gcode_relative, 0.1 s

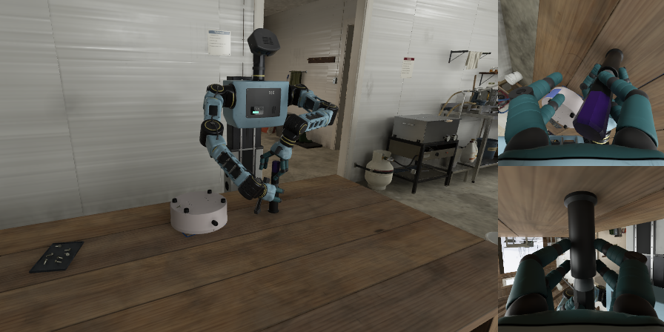R 451 -125 841, -49 76 -43, -85 -52 3, 29, tips 19 -20 130, 19 25 130, -19 26 131, -19 -20 131. L 420 -132 932, -28 -33 -90, 80 44 -41, 49, tips 21 32 131, 19 -34 131, -19 -34 131, -19 40 131. Base. Camera 1413 -734 1320, -85 43 -30, 45 89 2

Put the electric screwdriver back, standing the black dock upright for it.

T1 G91 G1 X0.0 Y0.0 Z0.0 A0.0 B0.0 C0.0 S13.6
T2 G91 G1 X0.0 Y-0.4 Z-0.6 A0.9 B-0.8 C0.1 S52.1
